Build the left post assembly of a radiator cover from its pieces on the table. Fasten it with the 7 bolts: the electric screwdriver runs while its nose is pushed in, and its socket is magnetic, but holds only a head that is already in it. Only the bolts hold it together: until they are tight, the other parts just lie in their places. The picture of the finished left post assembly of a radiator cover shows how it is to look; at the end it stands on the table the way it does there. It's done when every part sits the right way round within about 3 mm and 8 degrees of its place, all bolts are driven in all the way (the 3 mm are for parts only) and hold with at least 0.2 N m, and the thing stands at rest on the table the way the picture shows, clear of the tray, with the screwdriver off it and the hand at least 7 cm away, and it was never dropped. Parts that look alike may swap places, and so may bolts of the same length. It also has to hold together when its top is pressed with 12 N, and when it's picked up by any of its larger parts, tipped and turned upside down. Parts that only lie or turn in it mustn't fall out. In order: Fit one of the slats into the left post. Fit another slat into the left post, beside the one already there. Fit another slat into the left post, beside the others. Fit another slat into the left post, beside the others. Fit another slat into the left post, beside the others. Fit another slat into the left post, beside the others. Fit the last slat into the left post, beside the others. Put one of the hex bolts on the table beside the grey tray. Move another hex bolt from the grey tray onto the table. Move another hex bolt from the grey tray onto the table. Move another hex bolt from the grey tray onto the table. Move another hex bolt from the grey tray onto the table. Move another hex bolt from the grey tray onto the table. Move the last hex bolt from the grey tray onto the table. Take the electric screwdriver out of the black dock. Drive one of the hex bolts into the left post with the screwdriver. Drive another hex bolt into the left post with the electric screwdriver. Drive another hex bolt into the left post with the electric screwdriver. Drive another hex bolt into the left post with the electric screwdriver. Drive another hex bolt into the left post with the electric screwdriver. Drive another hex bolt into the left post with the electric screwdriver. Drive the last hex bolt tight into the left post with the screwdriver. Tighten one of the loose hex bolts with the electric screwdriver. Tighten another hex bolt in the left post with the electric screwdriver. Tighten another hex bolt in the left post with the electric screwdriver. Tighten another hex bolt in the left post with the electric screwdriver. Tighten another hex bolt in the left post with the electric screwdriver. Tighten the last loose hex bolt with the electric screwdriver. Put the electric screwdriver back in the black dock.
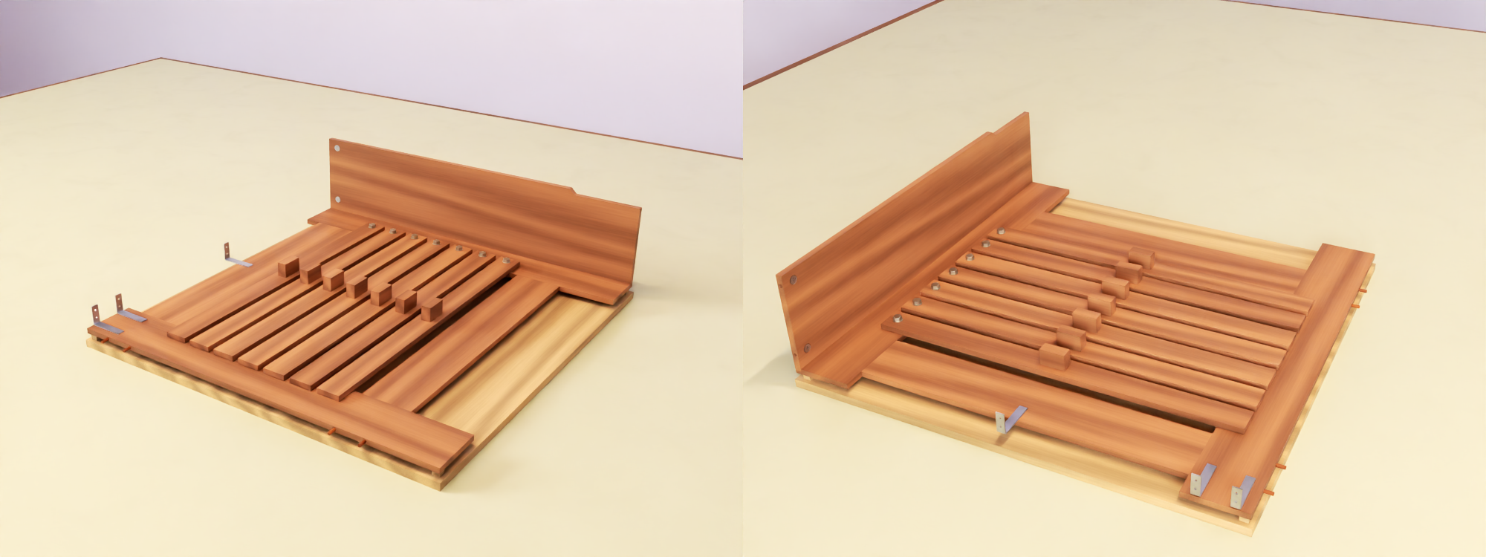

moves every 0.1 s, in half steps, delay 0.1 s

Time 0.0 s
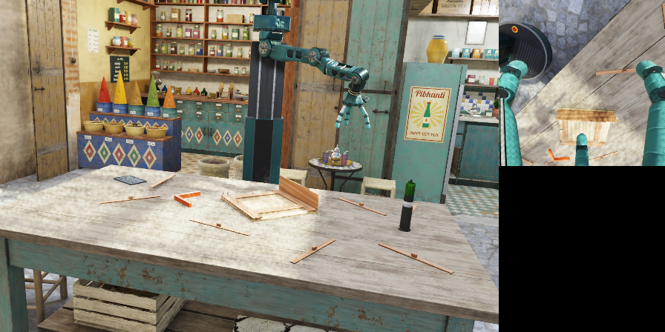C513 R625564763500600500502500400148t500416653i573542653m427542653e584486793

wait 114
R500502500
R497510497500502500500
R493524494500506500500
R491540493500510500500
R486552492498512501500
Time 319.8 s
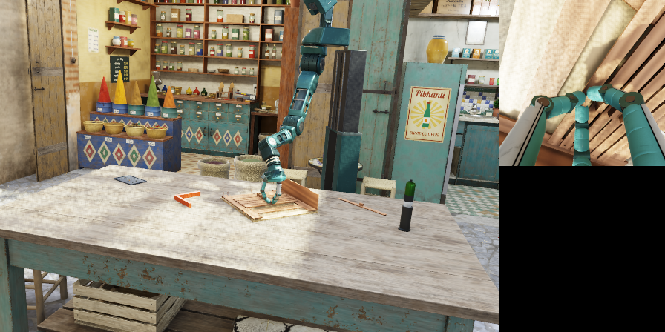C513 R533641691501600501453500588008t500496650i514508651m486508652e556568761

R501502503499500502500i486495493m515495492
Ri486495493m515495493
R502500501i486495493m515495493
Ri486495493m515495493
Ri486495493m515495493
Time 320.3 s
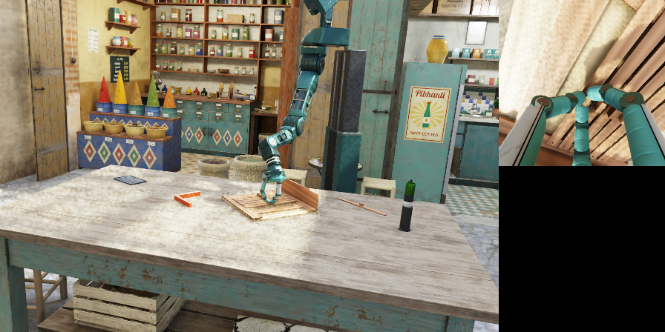C513 R533641691500600500453500588008t500496650i515508651m486508652e557568762

Ri486495493m515495493
Ri486495493m515495493
Ri486495493m515496493
Ri486495493m515496493
Ri486495493m515496493
Ri486495493m515496493
Ri486495493m515496493
Ri486495493m515496493
Ri486495493m515496493
Ri486495493m515496493
Ri486495493m515496493
Ri486495493m515496493
Rt500504498i486495493m515496493
Ri486495493m515496493
Ri486495493m515496493
Ri486495493m515496492
Ri486495493m515496492
Ri486495493m515496493
Ri486495493m515496493
Ri486495493m515496493
Ri486495493m515496493
Ri486495493m515496493
Ri486495493m515496493
Rt500502499i491497496m509498496
Rt500501500i498499500m502500500
Rt500499500i501500500m499500500
Rt500498500i501501500m499501500
Rt500498499i502501499m498501499
Rt500497500i502501500
Rt500488501i507504500m493504500
Rt500483502i511506501m492505501
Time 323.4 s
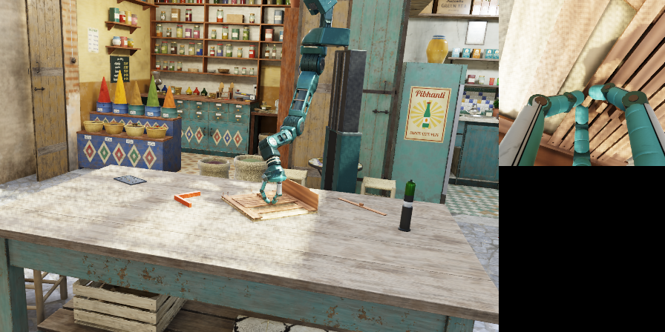C513 R533641691500600500453500588015t500493650i518510651m483510651e557569762

Rt500485502i511506501m494504501
Rt500491501i509505501m498501501
R500498500i507504500m499500500
R500492500i505503500
R499486497i499499500m501500500
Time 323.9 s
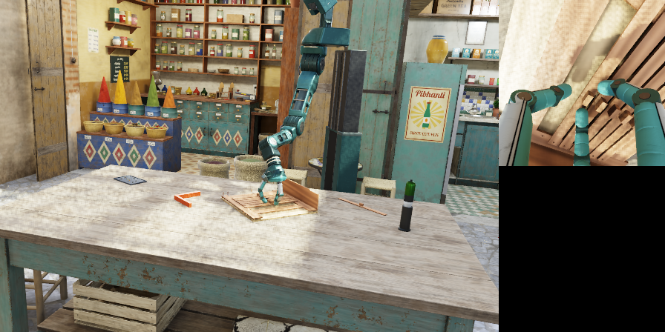C513 R533641691500600500453500588041t500475652i531518652m477513652e557569762

R499480497i494497500
R501478498i493496500
Ri493496500
hold
hold
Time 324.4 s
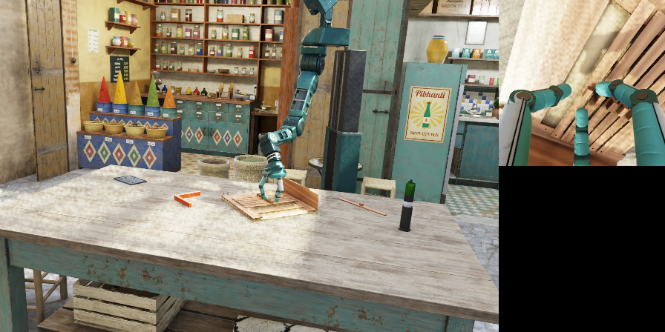C513 R533637691500600500453500588036t500475652i525514652m478513652e557569763

hold
hold
hold
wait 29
R501490498
R504472495499498497500
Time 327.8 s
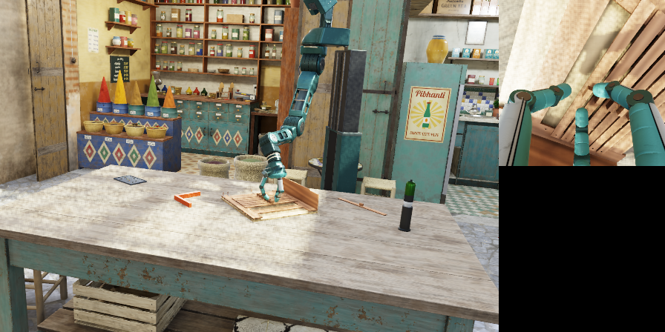C513 R533636691500600500453500588034t500475652i522513652m478513652e557569762

R520458490496496494500
R542456482493492488500
R562460476491488482500
R578464471489484477500
R589466471488482474500
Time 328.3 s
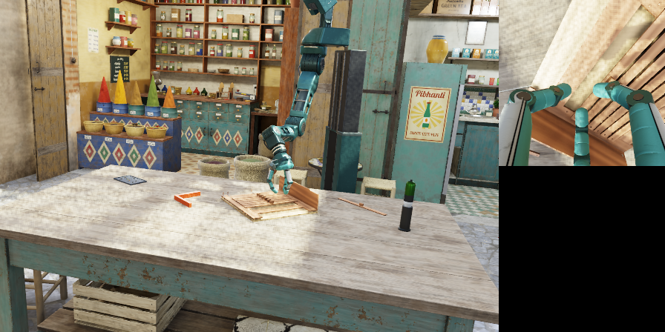C513 R546625685513599494446512583034t500475652i522513652m478513652e559569762

R592464473489480477500
R595466477489480481500
R601470479492478485500
R603482484494476490500
R604492485496472500500
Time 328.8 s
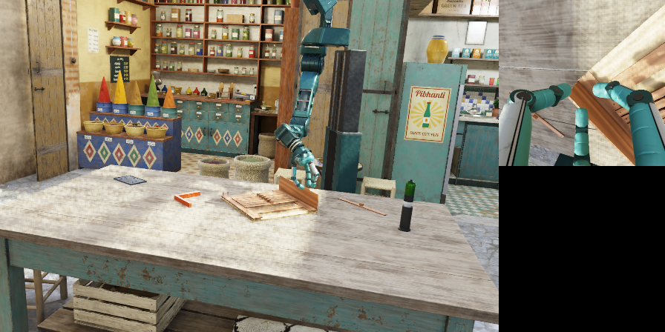C513 R570618679529595490435527571034t500475652i522513652m478513652e564569760

R604506492497468512500
R604518501497464521500
R601528515497458525500
R596530530499454526500
R587528541500450522500
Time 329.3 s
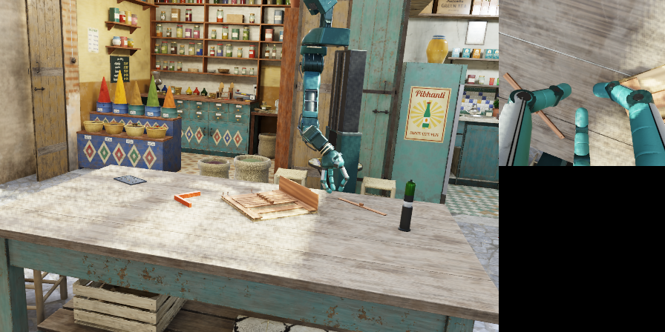C513 R600623681514599496410514540034t500475652i522513652m478513652e578569757

R576526549500446518500
R569522555501444512500
R567522559503444508500
R567520559504444506500
R566518558502444505500
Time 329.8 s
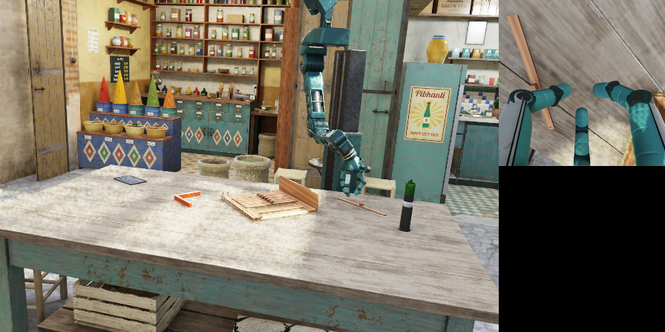C513 R619629696502600501401502490034t500475652i522513652m478513652e587569758

R561514553501448503500
R556512551502452501500
R546510542500458500500
R537508533498464499500
R529506527498472499500
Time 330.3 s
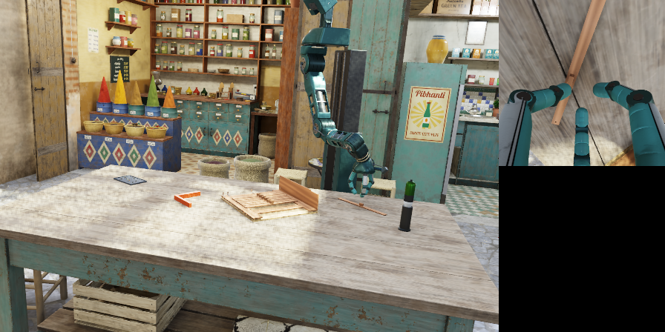C513 R633632708500600500414500449034t500475652i522513652m478513652e594570760

R523504522500480500500
R515502514500488500500
hold
hold
hold
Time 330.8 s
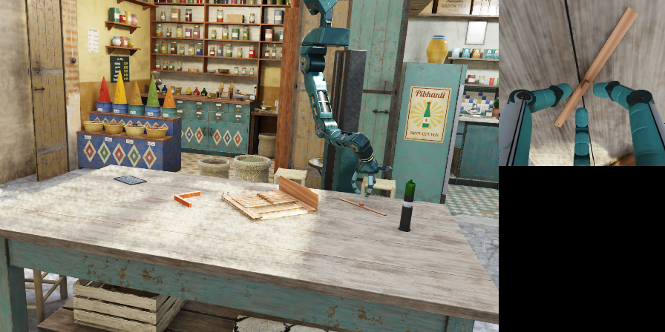C513 R637633712500600500420500440034t500475652i522513652m478513652e596570761

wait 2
R500502500
R500506500
R500510500e500512500
R500510500
hold
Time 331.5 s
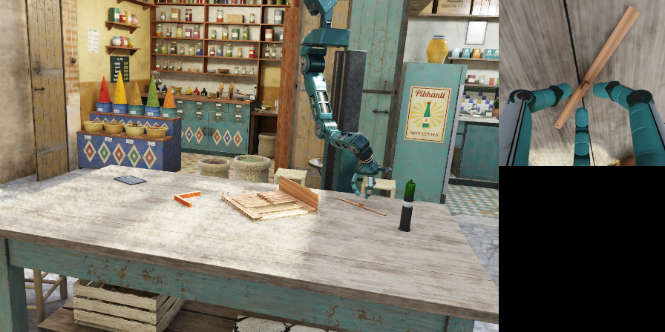C513 R637635711500600500420500441034t500475652i522513652m478513652e596570761

hold
hold
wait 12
R499512502
R501526503
R501522503
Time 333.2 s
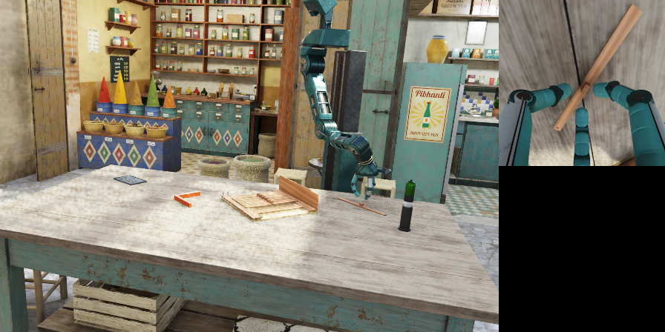C513 R637636712500600500420500441034t500475652i522513652m478513652e596571761

hold
hold
R500500500
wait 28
R500502500
R500508500
R497516501
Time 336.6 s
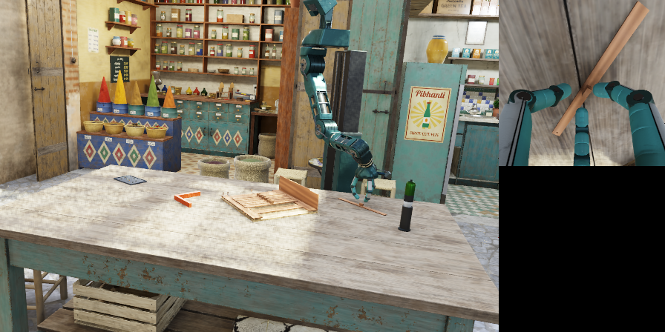C513 R637639712500600500420500441034t500475652i522513652m478513652e596571761

R499520502500498500500
R500520500
R501516498
R500514500t500502500i498499500m502499500
R500510500t500504500i496498500m504498500
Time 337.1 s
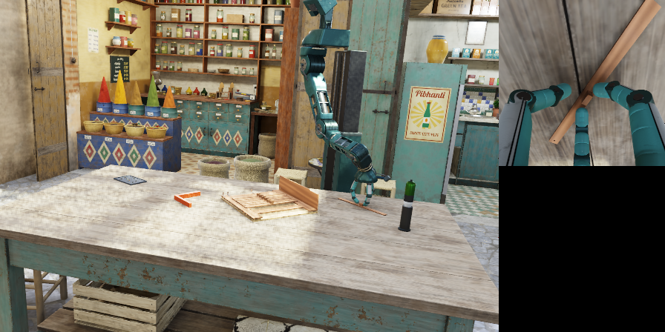C513 R637644712500600500420500440034t500475652i522513652m478513652e597570760

R500506500t500504500m504498500
Rt500504500i496498500m504498500
Rt500504500i496498500m504498500
Rt500504500i496498500m504498500
Rt500504500i496498500m502499500
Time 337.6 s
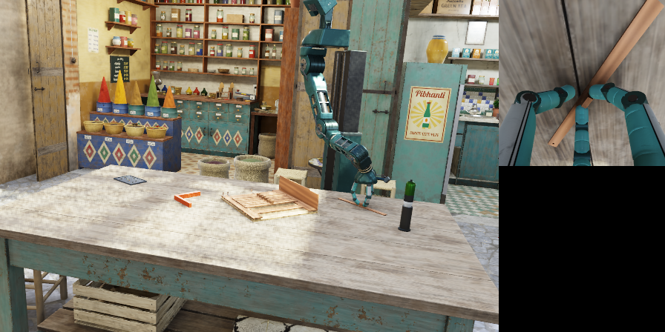C513 R637645712500600500420500440021t500482652i516509652m483510653e597570760

Rt500504500i496498500m499500500
Rt500504500i499500500
Rt500504500
Rt500504500i501500500
Rt500504500
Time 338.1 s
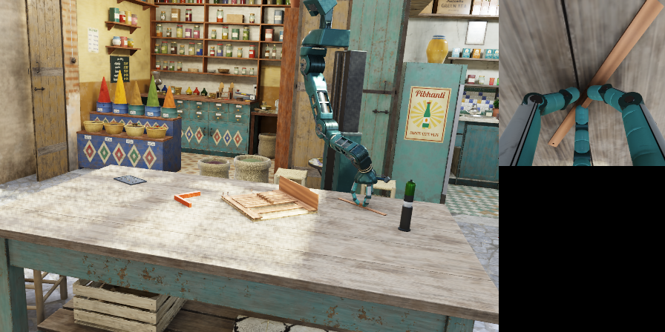C513 R637645712500600500420500440017t500488652i515509653m482510653e597570760

Rt500505500
Rt500505500
Rt500505500
Rt500501499i496498498m504498498
Rt500503497i491495496m509495496
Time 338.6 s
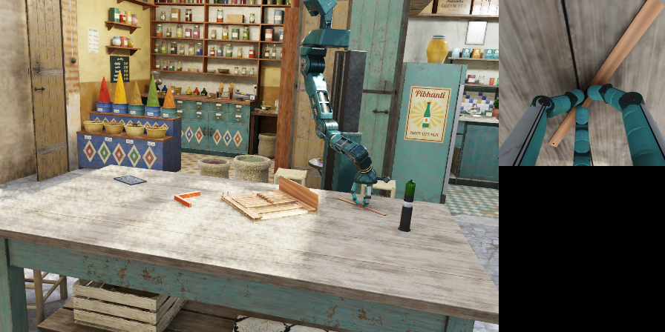C513 R637645712500600500420500440012t500495652i515509653m482510653e597570760

Rt500506495i486492493m514492493
Rt500507495i487492492
Rt500505497i487493493
Rt500504498m513492493
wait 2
Rt500503498
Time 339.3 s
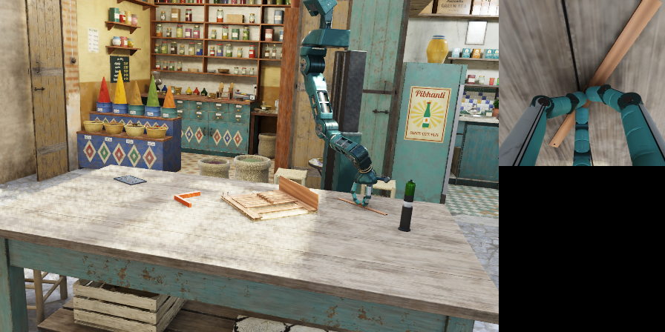C513 R637645712500600500420500440007t500498649i513508652m484509652e597570760

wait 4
Ri487493493
Ri487493493
Ri487493493
Ri487493493
Ri487493493m514493493
Ri487493493m514493493
Ri487494493m514493493
Ri487494493m514493493
Ri487494493m514493493
Ri487494493m514493493
Ri487494493m514493493
Ri487494493m514493493
Rt500503499i487494493m514493493
Ri487494493m514493493
Ri487494493m514493493
R498488499498502499500i487494493m514493493
R497474496498504499500i487494493m514493493
R486464482500514500500i486494493m514493493
R472460465500528500500i486494493m514493493
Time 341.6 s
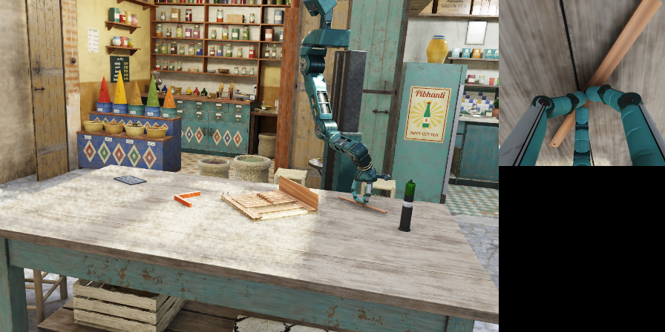C513 R636641711500600499419500442007t500498650i513508652m484509652e596571761

R461466452500540500500i486494493m514493493
R455474445499548497500i486494493m514493493
R452476442499550497500i486494493m514493493
R450478441500550500500i486494493m514493493
R446476441500552500500i486494493m514493493
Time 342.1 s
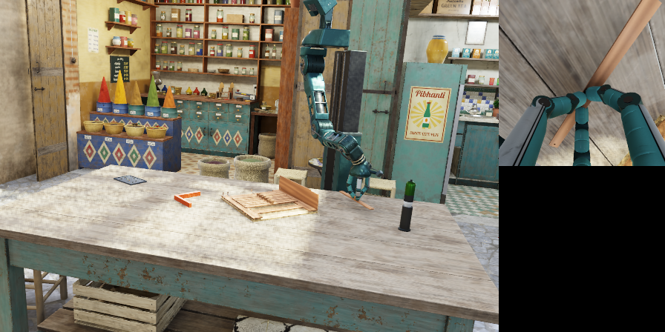C513 R624633696501600499401501483007t500498650i513507652m484509652e590570757

R441474443500552500500i486494493m515493493
R440474445500550504500i486494493m515493493
R439474447499550506500i486494492m514494492
R433472446497550505500i486494492m514494492
R423466443497548505500i486494492m514494492
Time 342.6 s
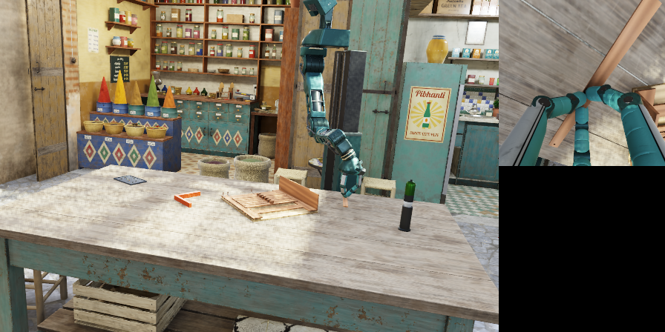C513 R607626681498600500405498531007t500498650i513507652m484509651e584567752

R416464444496542505500t500502498i486495493m514494493
R410466446493536501500i486495493m514494493
R406470455492532498500i486495493m514494494
R404472465493528497500i486495493m514494493
R402476473493526497500i486495493m514494493
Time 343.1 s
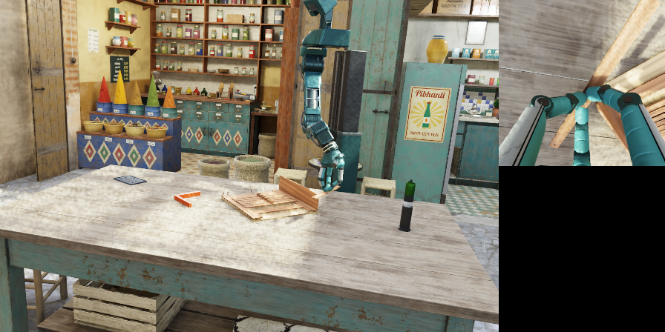C513 R585618668497600496419500559007t500497649i513507652m484509652e577564747

R399480479493524497500i486495493m515494493
R393484487493524497500i486495493m515494493
R387488495493522497500t500502499i486495493m515494493
R388502511495522497500i486495493m514494493
R393518529496524498500i486495493m514494493
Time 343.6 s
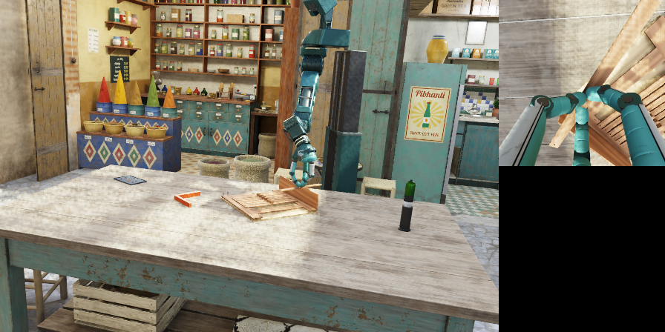C513 R553614665500599490436508577007t500497649i513507652m484509651e562562747

R411538547501522498500i486495493m515494493
R431552556505520498500i486495493m515494493
R456562561509516500500i486495493m515494493
R474566559511514501500i486495493m515494493
R484562548509510500500i486495493m515494493
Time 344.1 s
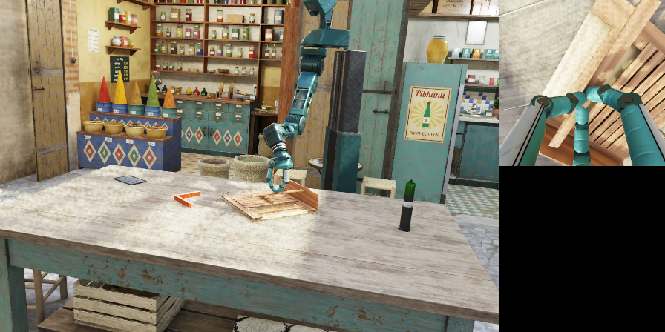C513 R536628680500600495451505587007t500497649i513507652m484509651e557567757

R489556532507506499500i486495493m515494493
R495544520504504500500i486495492m515494493
R499534511i486495492m515494493
R500520504i486495492m515494493
Ri486495493m515494493
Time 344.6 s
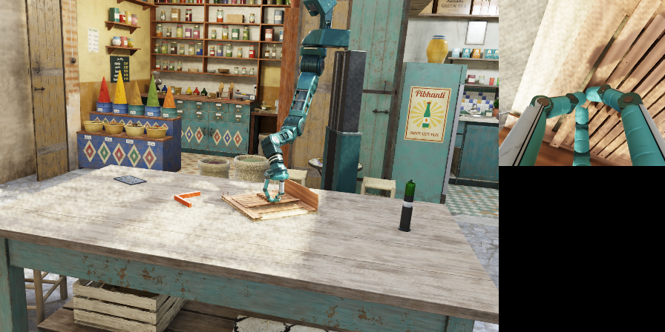C513 R535638685500600498454502589007t500497649i513507651m484509652e557568759

Ri486495493m515494493
Ri486495493m515494493
Ri486495493m515494493
Ri486495493m515494493
Ri486495493m515494493
Ri486495493m515494493
Ri486495493m515494493
Ri486495493m515494493
Ri486495493m515494493
Ri486495493m515494493
Ri486495493m515494493
Ri486495493m515494493
Ri486495493m515494493
Rt500502500i486495493m515494493
Ri486495493m515494493
Ri486495492m515494492
Rt500502499i485495493m515494493
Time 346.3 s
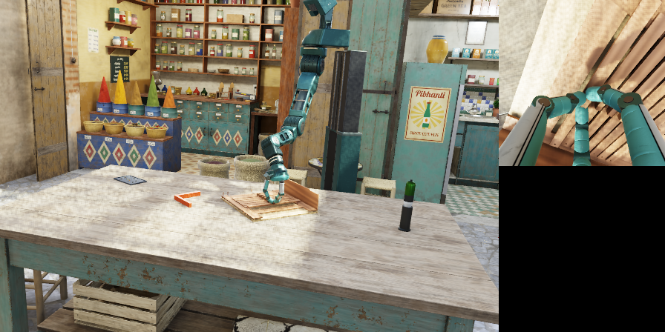C513 R535639685500600498454502589007t500497650i513507651m484509652e557568759

Ri485495493m515494493
Ri486495493m515494493
Ri485495492m515494492
Ri485495492m515494492
Ri485495492m515494492
R499502502501502498500i485495493m515494493
R499506502503506499500i485495493m515494493
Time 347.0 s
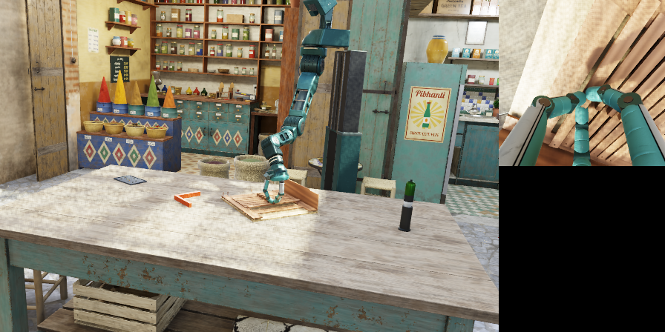C513 R535639685501600499454502589007t500497650i513507651m484509651e557568759

R499508502503506499500i485495493m515494493
R500508500501502498500i485495493m515494493
R500506500i485495492m515494492
R500506500i485496492m515494492
Ri485496492m515494492
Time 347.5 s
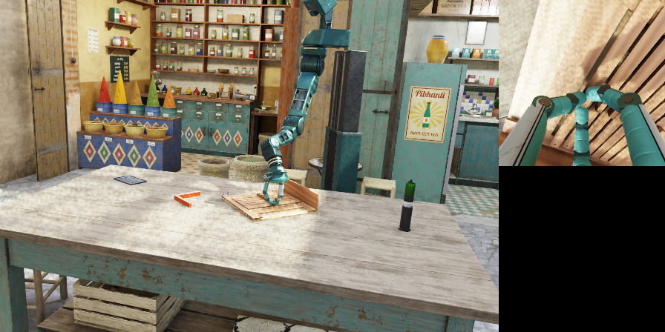C513 R535641685502600500456501590007t500497650i513507652m484509652e557568758

R499500497i486496493m515494493
R501498498i486496493m515494493
R502500501i486496493m515494493
Ri485496493m515494493
R499500502i485496492m515494492
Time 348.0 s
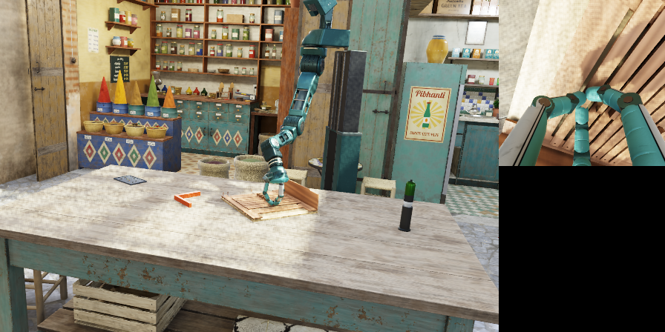C513 R535641685502600500456501590007t500497650i513507651m484509652e557568758

R497498501i486496492m515494492
R496500500i486496493m515494493
R496500498i486496493m515494493
Ri485496493m515494493
Ri486496493m515494493
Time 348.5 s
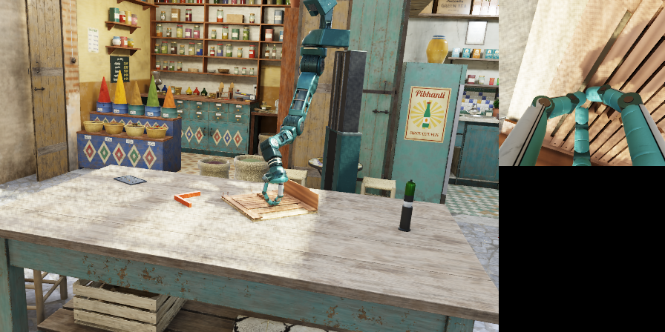C513 R534641685502600499456501590007t500497650i513507651m484509652e556567758

R502500501i486496493m515494493
R501502503i486496493m515494493
R501502503499500502500i486496493m515494492
Ri485496493m515494493
Ri485496493m515494493
Ri486496493m515494493
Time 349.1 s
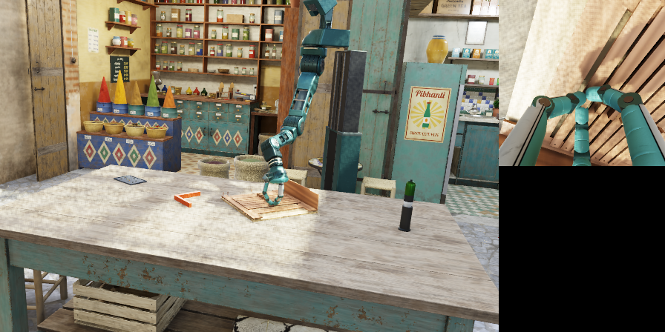C513 R535641685501600499456501590007t500497650i513507651m484509651e557568758

Ri485496493m515494493
Ri485496493m515494493
Ri485496493m515494493
Ri485496493m515494493
Ri485496493m515494493
Ri485496493m515494493
Ri485496493m515494493
Ri485496493m515494493
Ri485496493m515494493
Ri485496493m515494493
Ri485496493m515494493
Ri485496493m515494493
Ri485496493m515494493
Ri485496493m515494493
Ri485496493m515494493
Ri485496493m515494493
Ri485496493m515494493
Ri485496493m515494493
Ri485496493m515494493
Ri485496493m515494493
Ri485496493m515494493
Ri485496493m515494493
Ri485496493m515494493
Ri485496493m515494493
Ri485496493m515494493
R500500500500502500500i485496493m515494493
Rt500501499i491498496m509497496
Rt500501500i498500500m502499500
Rt500499500i501500500m499500500
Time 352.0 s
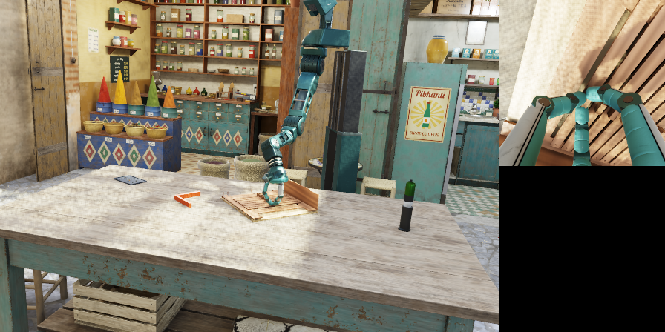C513 R535641685501600499457501590008t500497650i513508652m483510652e557568758

Rt500498500i501501500m499501500
R500502500t500497500i502501500m499501500
Rt500497500m498501499
Rt500488501i507504500m493504500
Rt500482502i512507500m488507500
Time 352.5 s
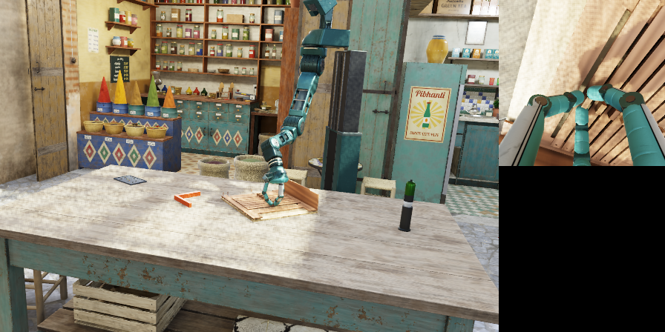C513 R535641685501600499457501590016t500491650i516509652m480511652e557568758

Rt500484502i514508501m492505501
Ri511507500m494503501
R500498500i508505500
R497494501i505503500
R497488501t500499500i497498501
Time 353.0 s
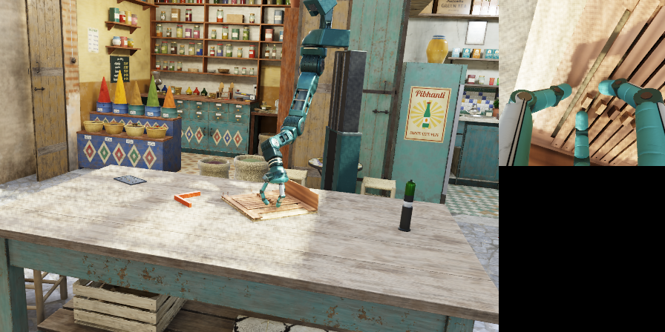C513 R535641685501600499457501590045t500476652i531518652m472516652e557568758

R498480499i493496501m502499500
R500478500i492495500m504498500
Rm505497500
Ri497498500m505497500
R500500500
